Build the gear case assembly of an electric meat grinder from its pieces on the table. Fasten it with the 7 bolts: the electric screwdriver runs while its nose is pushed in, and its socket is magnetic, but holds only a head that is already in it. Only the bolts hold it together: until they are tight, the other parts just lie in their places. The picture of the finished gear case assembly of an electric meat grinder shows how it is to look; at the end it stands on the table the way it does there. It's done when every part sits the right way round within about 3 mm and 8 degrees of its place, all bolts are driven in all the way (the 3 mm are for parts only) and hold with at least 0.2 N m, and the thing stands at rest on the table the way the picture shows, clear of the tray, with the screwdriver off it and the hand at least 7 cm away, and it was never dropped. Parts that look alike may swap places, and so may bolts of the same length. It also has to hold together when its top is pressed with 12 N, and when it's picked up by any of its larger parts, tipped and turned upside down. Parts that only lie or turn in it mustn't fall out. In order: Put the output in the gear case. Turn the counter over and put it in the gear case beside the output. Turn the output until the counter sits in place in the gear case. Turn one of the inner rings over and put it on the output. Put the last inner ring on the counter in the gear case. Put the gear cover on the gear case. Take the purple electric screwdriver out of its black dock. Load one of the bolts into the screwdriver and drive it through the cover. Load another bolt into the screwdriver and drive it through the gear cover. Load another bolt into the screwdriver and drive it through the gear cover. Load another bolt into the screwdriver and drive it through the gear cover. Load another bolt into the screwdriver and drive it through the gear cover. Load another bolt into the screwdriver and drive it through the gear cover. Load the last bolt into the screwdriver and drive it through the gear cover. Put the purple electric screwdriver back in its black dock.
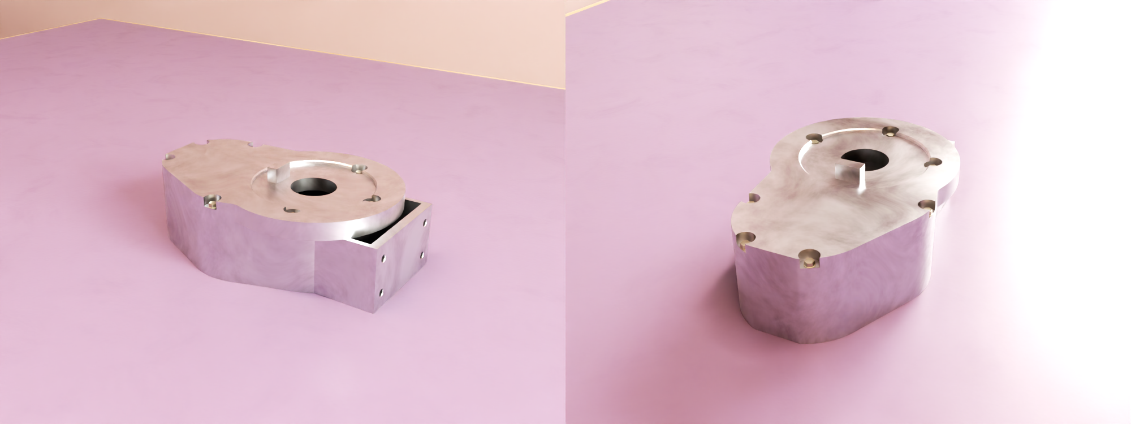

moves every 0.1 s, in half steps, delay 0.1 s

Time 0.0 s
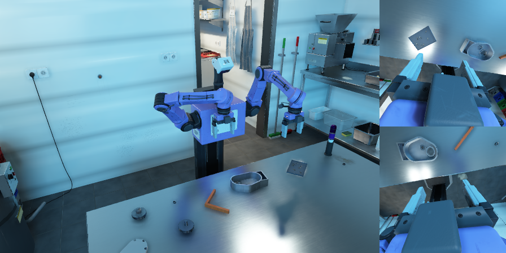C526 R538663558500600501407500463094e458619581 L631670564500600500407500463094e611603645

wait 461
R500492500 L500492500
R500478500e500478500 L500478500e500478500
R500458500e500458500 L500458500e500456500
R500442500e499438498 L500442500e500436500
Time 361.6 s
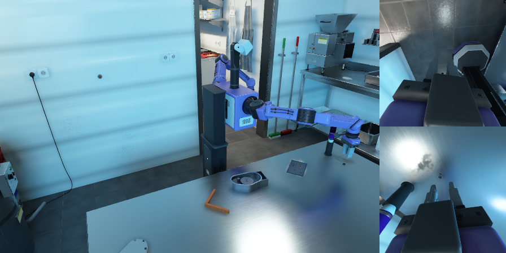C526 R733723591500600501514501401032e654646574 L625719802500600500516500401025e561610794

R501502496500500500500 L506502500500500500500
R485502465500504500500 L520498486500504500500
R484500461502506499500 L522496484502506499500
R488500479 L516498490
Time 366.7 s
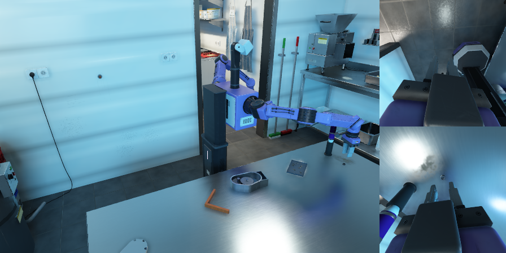C526 R732723588500600501513501401032e652646572 L628719801500600501514501401025e563611794

R498524501
R498540501
R498554501
R498558501
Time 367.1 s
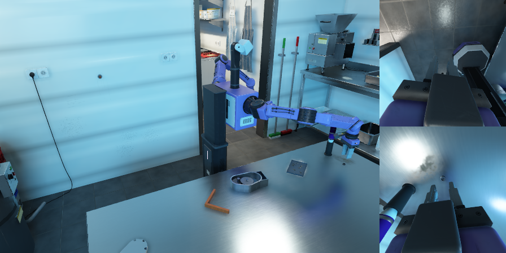C526 R732728589500600501512501401032e653647573 L628719801500600501514501401025e563611794

R498558501
R499550498
R500540500
R500526500499500498500
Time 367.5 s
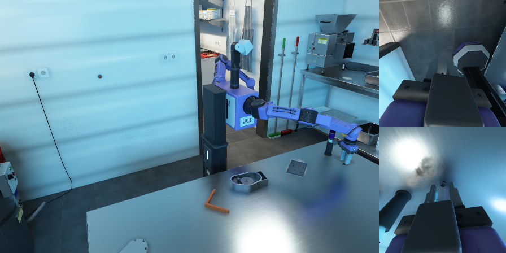C526 R732737589500600501512501401032e656650575 L628719801500600501514501401025e563611794

R500516500
hold
hold
hold
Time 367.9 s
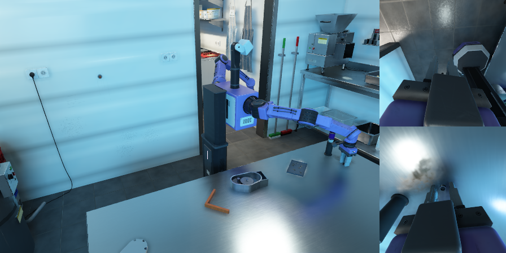C526 R732740589501600501512501401032e656650576 L628719801500600501514501401025e563611794

R500500500500500500497
hold
R500500500500500500497
hold
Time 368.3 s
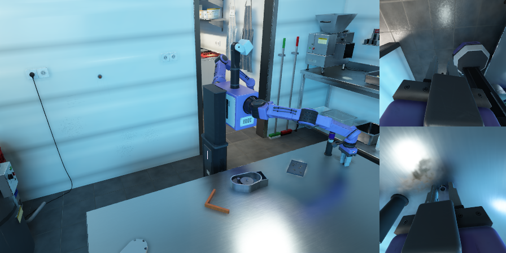C526 R732740589500600501512501401025e656650576 L628719801500600501514501401025e563611794

R498500501500500500497
hold
R500498500500500500497
hold
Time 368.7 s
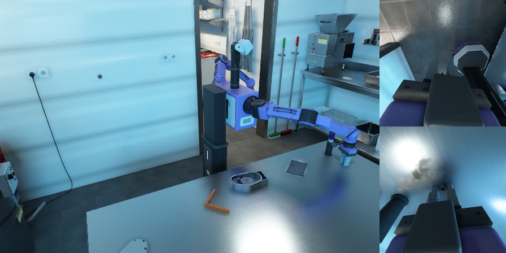C526 R732740589500600501512501401019e656650576 L628719801500600501514501401025e563611794

R500498500500500500497
R500500500
R500500500500500500497
hold
R500500500500500500497
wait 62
R500498500
R498492501
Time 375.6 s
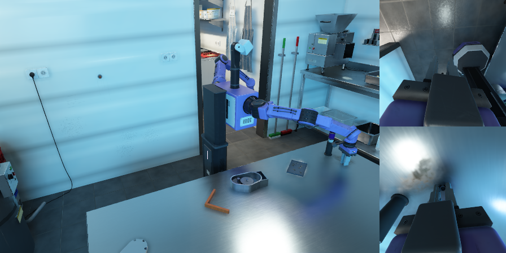C526 R732740589500600501512501401016e656650576 L628719801500600501514501401025e563611794

R498478501
R498462501
R500444500
R502432499
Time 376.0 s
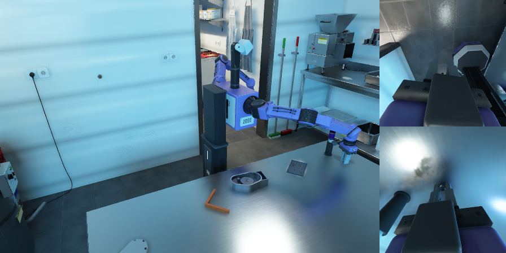C526 R732735589501600501512501401016e654648574 L628719801500600501514501401025e563611794

R502434499e487488488
R501446497 Le503496497
R499464498e493498492
R499480498
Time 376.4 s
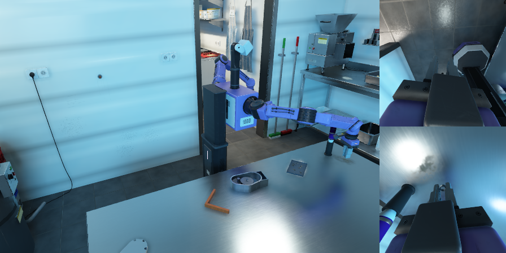C526 R732724588501600501513501401016e652646572 L628719801500600501514501401025e563611794

R499494498
hold
hold
hold
hold
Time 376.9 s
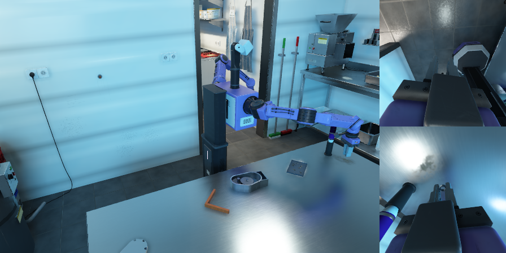C526 R732724588500600501513501401016e652646572 L628719801500600501514501401025e563611794

B496500500
B488500500
B479500500
B470500500
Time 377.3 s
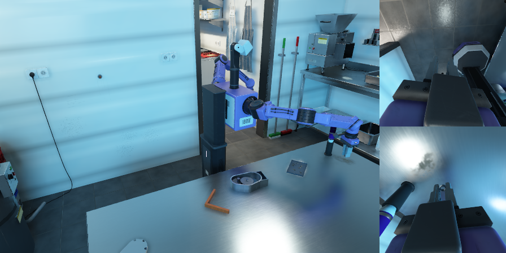C526 R728724587500600501513501401016e648646570 L624720799500600500514500401025e559611792

B462500500
B454500500
B447500499
R497498499 B442500499
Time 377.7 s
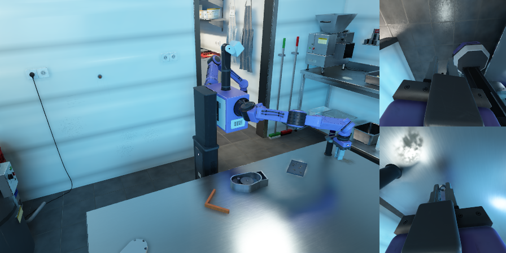C526 R710724579500600501513501401016e630646563 L606720792500600501514501401025e541611785

B437500500
B433500500
R498498501 B431500500
B430500499
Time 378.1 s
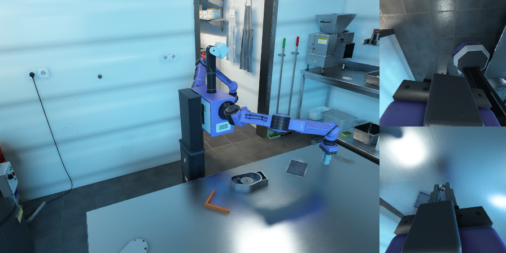C526 R683724568500600501512501401016e603646551 L579719781500600501514501401025e515611774

B430500500
B432500500
B435500500
B438500499
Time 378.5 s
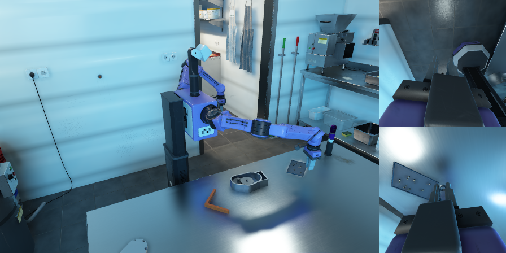C526 R656723556501600501512501401016e576646540 L552719769500600501514501401025e488611762

B443500500
B449500500
B456500500
B464500500
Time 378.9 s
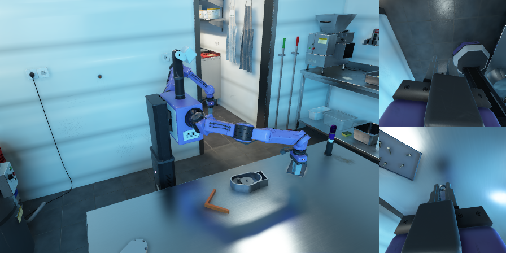C526 R635723547501600501512501401016e555646531 L531719760501600501514501401025e467611753

B473500500
B482500500
B491500500
R502502499 L504502501 B497500496
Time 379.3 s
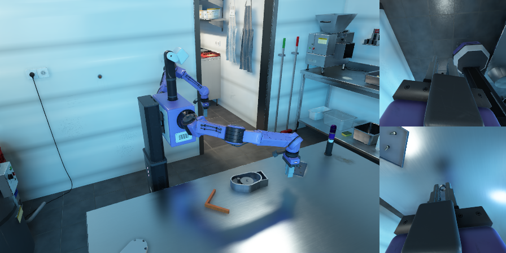C526 R627723544501600501512501401016e547646528 L523719757501600501514501401025e459611750

R496502489500502500500 L512502498500502500500 B500500487
R484502468500506500500 L525500487500506500500 B501500475
R471502444500510500500 L540498475500510500500 B500500463
R462502431501512502500 L549498465500512500500 B500500452
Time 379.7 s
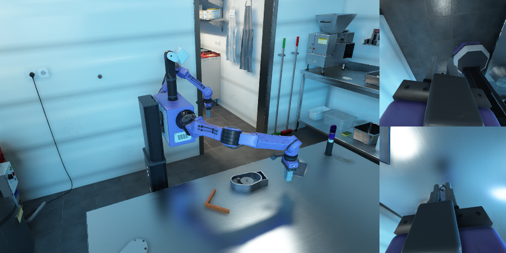C526 R618724529501600500503500400016e537647519 L535720751500600500504500400025e470611749

R455500429501512502500 L552498462500512500500 B500500442
R453500436500512500500 L548500461500512500500 B500500434
R452500445500510500500 L542500463500510500500 B500500429
R457500458500508500500 L531498469500508500500 B500500425
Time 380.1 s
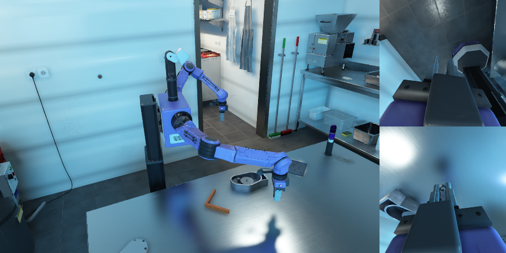C526 R587724489501600500477501403016e504651501 L564720725500600500478500402025e500612740

R466500470500506500500 L521498475499506498500 B500500424
R476500481500504500500 L513500483499506498500 B500500424
B500500426
R501498502 L500500500500500500500 B500500431
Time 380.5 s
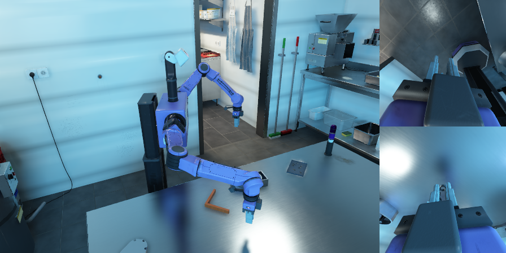C526 R546724460501600501453501412016e469654493 L585719694500600500453500412025e527612724

R516498509498498501500 L494498513500496500500 B500500438
R531498516498496501500 L490500525500494500500 B500500446
R544498520500492500500 L486500537500492500500 B500500456
R556498526500490500500 L485502546500492500500 B500500467
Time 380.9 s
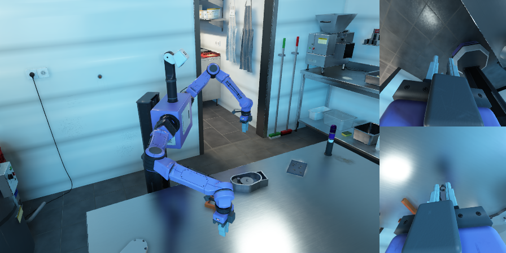C526 R521724449501600500440501420016e450652492 L593719675500600500442500419025e540612713

R568498528500488500500 L481500554500490500500 B500500480
R577498531500488500500e566478499 L478502561500488500500e471496543 B500500492
R580498533500488500500 L478500561500486500500
R569500530500490500500 L481502554500488500500
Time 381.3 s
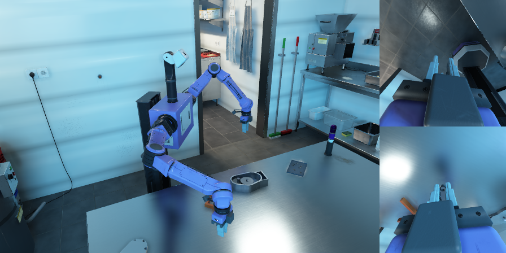C526 R527724451500600501443501418016e456648492 L592719679501600500444501417025e539611716

R548500521500492500500 L486500537
R528500511 L490500521
R512500504
hold
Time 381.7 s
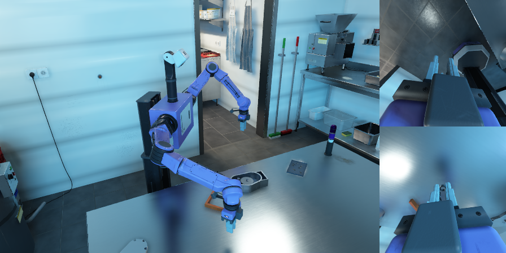C526 R533724454500600501446501416016e462646493 L590719684501600500447501415025e536610719

hold
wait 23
R501500504
R505500513500498500500
R511498530500496500500
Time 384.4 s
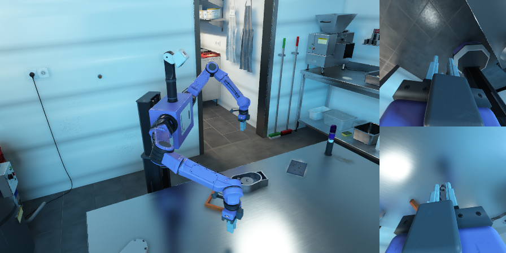C526 R534724454500600501446501416016e462646493 L590719684501600500447501415025e536610719

R522496554500490500500
R531492578500486500500
R540492598500482500500
R544494610500482500500
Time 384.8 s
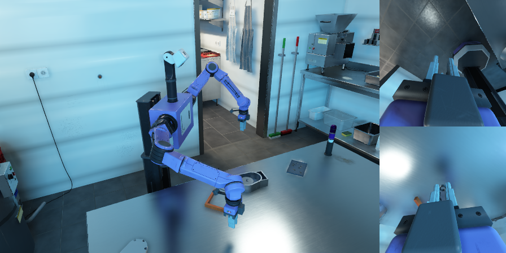C526 R538723464500600500451500413016e462645493 L590719684501600500447501415025e536610719

R547496617500480500500e523488504
R548496619500480500500
R546494621502480499500
R545494622502480499500
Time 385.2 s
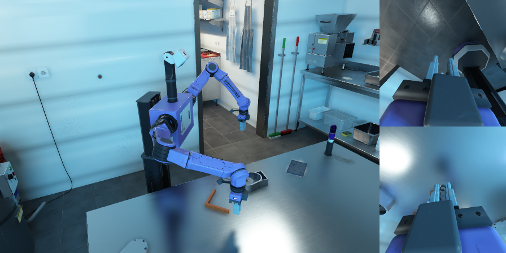C526 R546722484500600500462500408016e467642494 L590719684501600500447501415025e536610719

R546492621502480499500e550482514
R546492620500480500500
R548492619502480499500
R548492619502480499500e565482527
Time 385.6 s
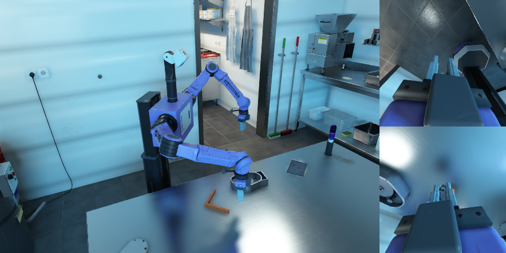C526 R554721505500600500473500404016e476638497 L590719684501600500447501415025e536610719

R548490619502480499500
R548490619500480500500
R547496617500480500500e573490542
R545500611500480500500
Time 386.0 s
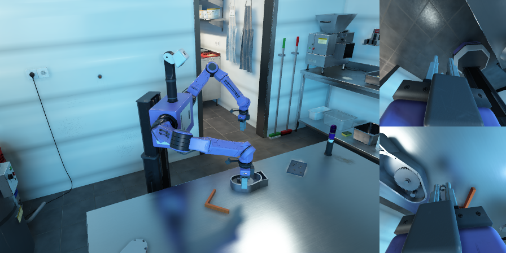C526 R562720525500600500485500401016e489635503 L590719684501600500447501415025e536610719

R537510597502484499500
R530514576502486499500
R518518549
R510516526
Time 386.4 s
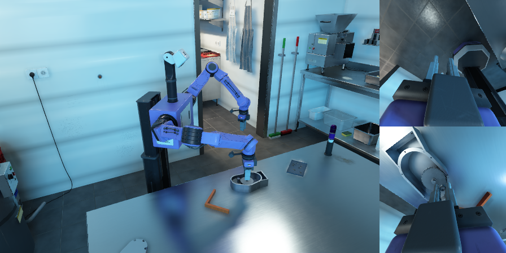C526 R569721541500600500494500400016e498635510 L590720684501600500447501415025e536610719

hold
hold
hold
R500500500
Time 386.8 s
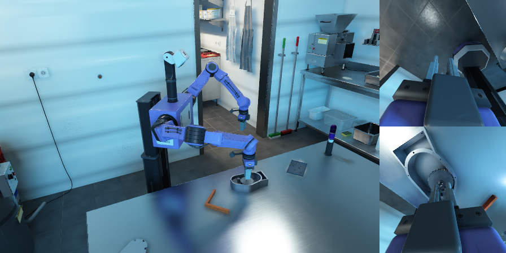C526 R569723543500600501495501400016e499636510 L590719684501600500447501415025e536610719

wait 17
R500500500
R501504502
R502510506
R503516508
R501518508497500499500e508512504
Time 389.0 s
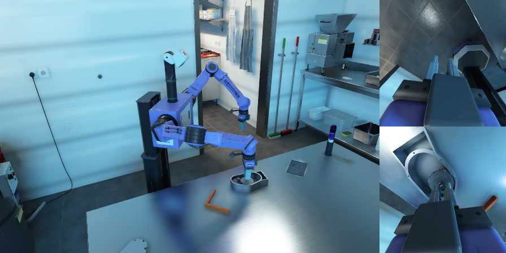C526 R570724544500600501495501400016e500636511 L590719684501600500447501415025e536610719

R500516506
R499514504
R501510502
R500510500
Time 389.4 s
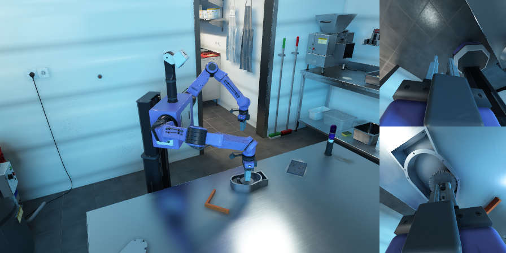C526 R570727545500600500495500400016e501638511 L590719684501600500447501415025e536610719

R500508500
R500506500
hold
hold
hold
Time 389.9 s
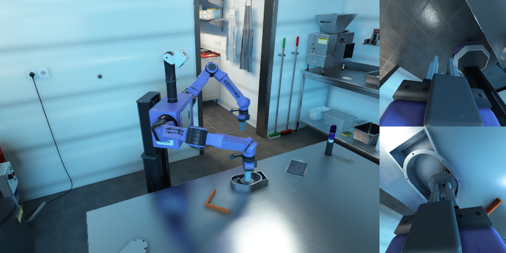C526 R570728545501600500495500400016e501638511 L590719684501600500447501415025e536610719

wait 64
R500502500501500502509
hold
R500500500
hold
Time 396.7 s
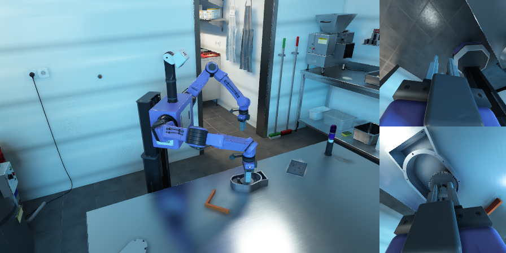C526 R570728545500600500495500400025e501638512 L590720684501600500447501415025e536610719

R500496500
R500492500
R497482499
R494468496500502500500
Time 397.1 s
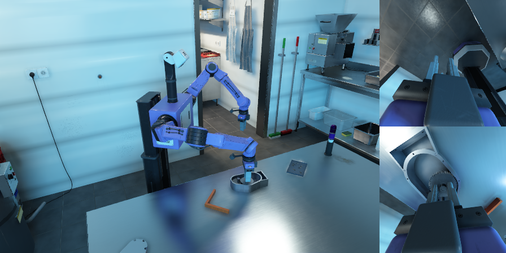C526 R570727545500600500495500400025e501638511 L590719684501600500447501415025e536610719

R487458488500508500504
R470456477500518500500
R452464462500530500497e445478465
R430478447500544500500
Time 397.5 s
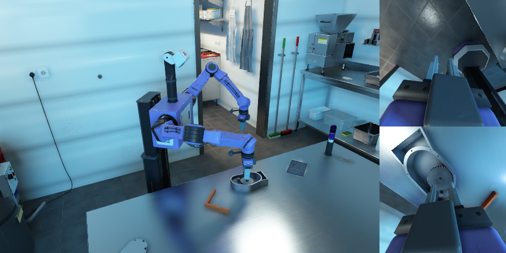C526 R566720541500600500486500401026e495633508 L590720684501600500447501415025e536610719

R415490435500554500500
R406502428500562500500e401498449
R402506425501564502500
R399508422501564502500
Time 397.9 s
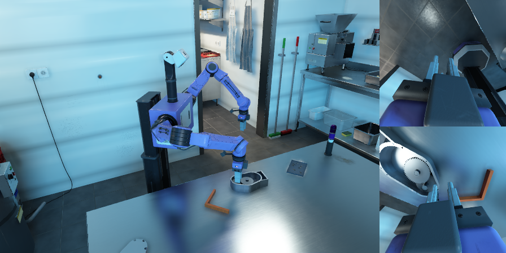C526 R550719530501600500454500411026e478632500 L590719684501600500447501415025e536610719

R398506420501564502500e377532460
R398504420501564502500
R399502422501564502500
R402502423499564503500
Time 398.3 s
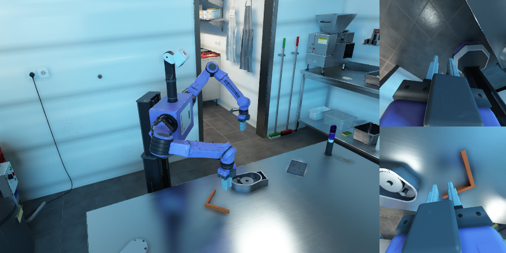C526 R533719516500600501424501435026e456640493 L590719684501600500447501415025e536610719

R402504425499564503500
R403506427499564503500e368660525
R402508429501564502500
R398508424499564503500
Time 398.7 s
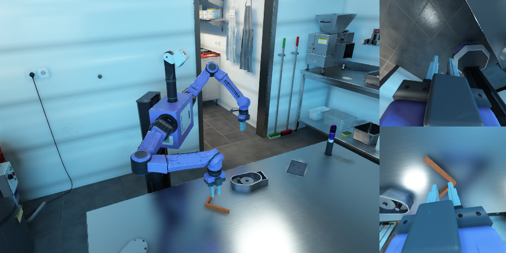C526 R517720503501600501406501467026e432665496 L590719684501600500447501415025e536610719

R395508423497564503500
R395508421497564503500
R397506421499564504500
R398504420499566504500e441532554
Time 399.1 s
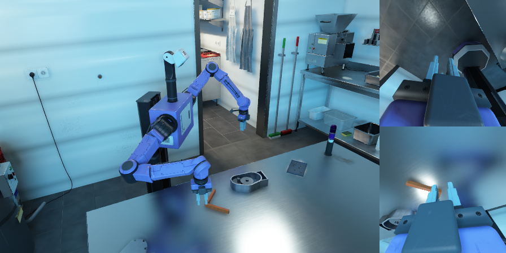C526 R500721491501600501400501504026e417678507 L590719684501600500447501415025e536610719

R400504419499564503500
R398504420499564503500
R398504420499564503500e459512540
R398504420499564503500
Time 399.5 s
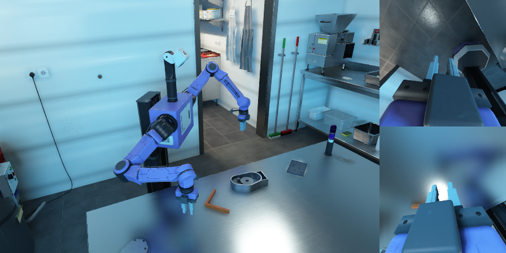C526 R483721477501600501409500541026e409682516 L590720684501600500447501415025e536610719

R398506420499566503500e474508529
R398506420499566503500
R399506422501564502500e483504519
R401504421501564502500
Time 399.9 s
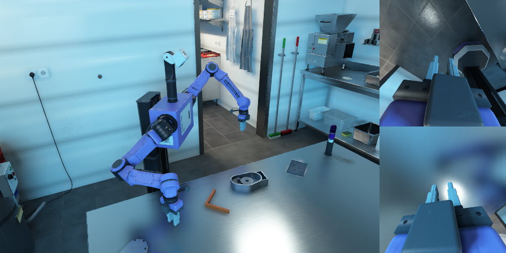C526 R466722464501600501431499572026e405683520 L590719684501600500447501415025e536610719

R401502421498564501500e496498506
R401502421498564501500
R401502421498564501500e502496495
R399502422499564503500
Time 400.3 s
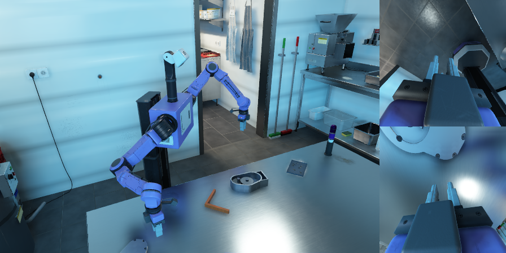C526 R449723451501600501463499593026e404682521 L590719684501600500447501415025e536610719

R399502422499564503500e510492481
R402504425499562503500
R411510432498556501500
R429518445498546501500
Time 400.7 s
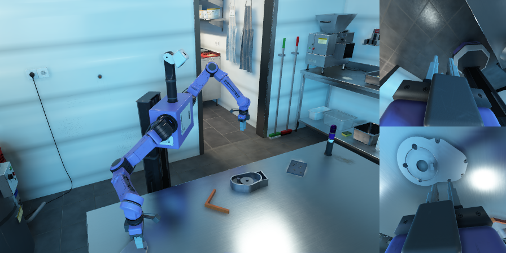C526 R433724438501600502499498600026e407680517 L590719684501600500447501415025e536610719

R447524460498532501500e518500485
R468526476499520503500
R485522488
R494514496
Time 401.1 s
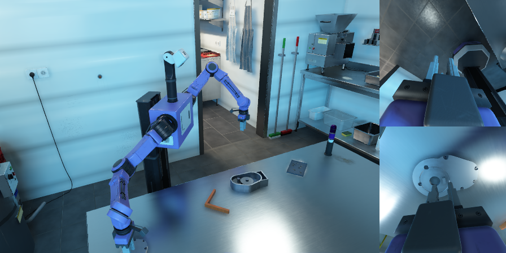C526 R426728433501600502514498599026e409680515 L590719684501600500447501415025e536610719

hold
hold
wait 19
R501504504
R505510507
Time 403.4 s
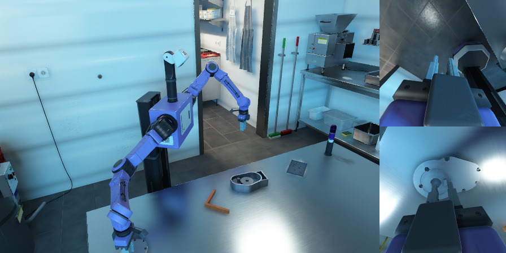C526 R425729433501600501514499599026e409681515 L590719684501600500447501415025e536610719

R506522511497500499500
R506534511
R505538507e502520510
R503536503
